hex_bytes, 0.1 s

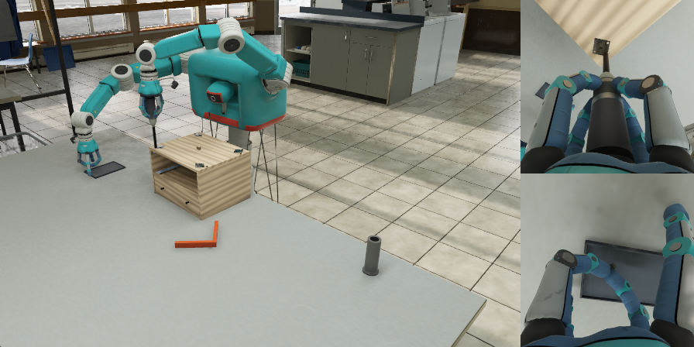R -736 804 1769, 0 100 0, 97 0 25, 0, tips 0 -5 111, 76 0 122, 0 6 111, -75 0 122. L -391 499 1560, -1 100 -2, 76 -1 -65, 22, tips 0 15 122, 17 0 122, 0 -20 122, -19 0 122. Base. Camera 1588, 0 43 90, 100 0 0

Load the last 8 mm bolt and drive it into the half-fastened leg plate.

8008127CD8008008ABFFF8008008008008008008008008008008008007F58017F3800800800F2A800800800800800800800800800800800800800800800
